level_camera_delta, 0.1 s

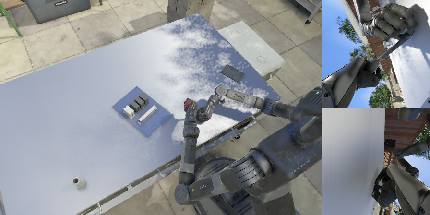R 270 1240 645, -81 58 -9, 11 0 -99, 0, tips 17 39 106, 19 51 108, 7 45 63, -10 43 56, -22 42 50. L 181 1119 688, -54 30 79, -76 23 -61, 0, tips 35 -63 103, 20 -36 71, 6 -35 70, -9 -30 65, -21 -29 64. Base. Camera 1244, 4 87 50, 100 -4 0

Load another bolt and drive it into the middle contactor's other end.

R500501500500500500501t501503499i501497498m500500500r500500500l501499501 L497493500500500500500t499497499i501492485m500490486r499489490l499488483 B500500500
